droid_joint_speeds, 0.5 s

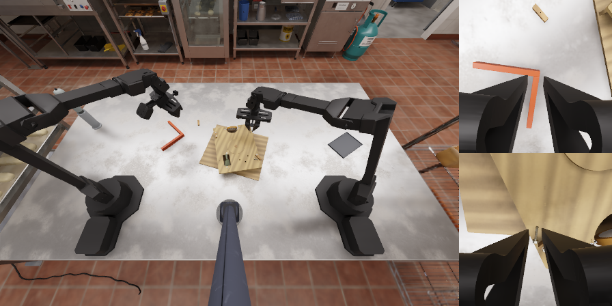R joints 49 29 78 0 72 -121, 381 -106 826, 0 0 -100, 17 98 0, 12. L joints 34 5 100 1 65 -6, 397 239 904, 13 -10 -99, -64 -77 0, 15. Head 0 60. Camera -93 0 1412, 50 0 -87, 0 -100 0

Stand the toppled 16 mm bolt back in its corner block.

[0.01, 0.01, 0.02, 0.00, -0.03, 0.00, 0.82, 0.00, 0.00, 0.00, 0.01, -0.01, 0.00, 0.77, 0.00, 0.00]
